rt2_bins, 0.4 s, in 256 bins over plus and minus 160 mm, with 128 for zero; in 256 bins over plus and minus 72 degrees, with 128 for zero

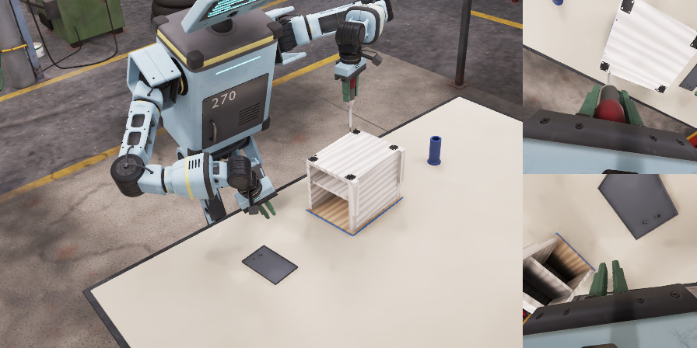R 457 -151 135, 0 40 -92, -35 -86 -37, 11. L 380 253 350, -2 0 -100, 26 -97 -1, 36. Base. Camera 1652 -917 1272, -69 44 -57, 59 80 -10

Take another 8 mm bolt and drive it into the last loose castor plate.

0 132 106 102 109 141 75 231 128 128 128 128 128 128 195 128 128 128
